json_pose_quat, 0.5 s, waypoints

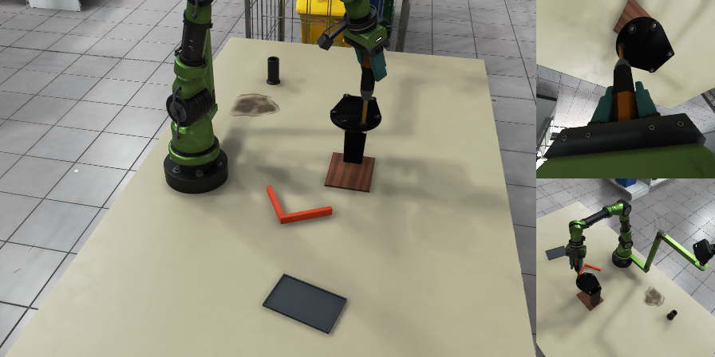R 434 39 339, 27 26 -93, -69 72 0, 35. Camera 465 -1109 898, -19 77 -61, 97 23 -1
{"arm": {"position": [0.434, 0.039, 0.339], "rotation": [0.176, -0.364, 0.912, 0.071], "gripper": 0.035}}

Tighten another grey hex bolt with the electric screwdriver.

{"arm": {"position": [0.435, 0.039, 0.339], "rotation": [0.173, -0.361, 0.914, 0.071], "gripper": 0.001}}
